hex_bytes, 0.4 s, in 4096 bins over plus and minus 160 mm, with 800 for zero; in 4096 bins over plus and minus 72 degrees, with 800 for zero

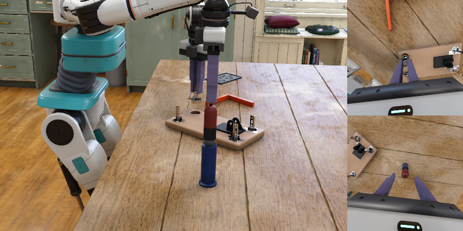R 98 364 1089, 0 100 1, -10 1 -99, 70. L 85 509 1554, 0 100 0, 76 0 -65, 15. Base. Camera 619, 0 36 93, 100 -1 0

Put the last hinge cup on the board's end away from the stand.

8008008008008008007478127FA8587F67AC800FF8800800800
